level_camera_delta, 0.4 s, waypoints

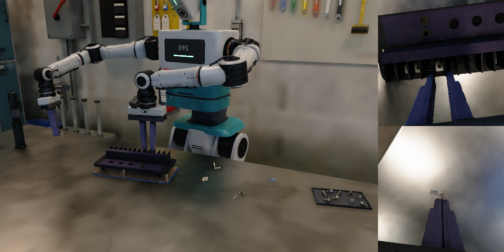R -587 456 1373, 12 99 -8, 0 -8 -100, 0. L -146 435 1109, 0 100 0, -97 0 22, 20. Base. Camera 495, 0 29 96, 100 0 0

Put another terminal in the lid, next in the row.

R628495423481512460501 L500497501 B500500500
